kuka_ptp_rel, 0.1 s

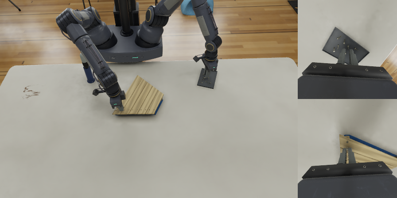R joints -11 62 12 72 -26 54 -61, 560 -2 52, -1 14 -99, -100 -9 0, 6. L joints 19 30 -35 109 6 31 48, 315 483 34, 0 0 -100, -98 -20 0, 12. Torso joints 478. Base. Camera 1290 173 1011, -63 -2 -77, 1 100 -4

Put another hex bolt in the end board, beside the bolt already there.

R: GRIP(0.0)
L: PTP_REL {A1 0.66, A2 0.14, A3 0.58, A4 0.10, A5 -0.13, A6 -0.44, A7 -1.31}
